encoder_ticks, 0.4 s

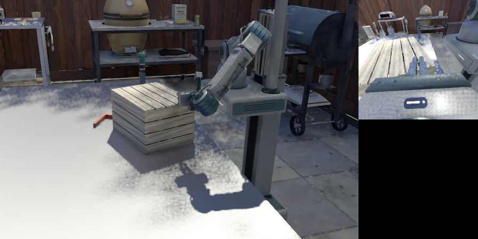R joints -79 65 -41 79 -19 104 -49, 404 281 222, 0 -98 -18, -100 0 3, 6. Torso joints 529. Base. Camera 855 1555 662, -30 -88 -37, -95 31 2
1149,2793,1587,2947,1837,3233,1489,6,529,0,0,2048

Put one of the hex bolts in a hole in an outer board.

1148,2792,1588,2951,1839,3230,1493,0,529,0,0,2048
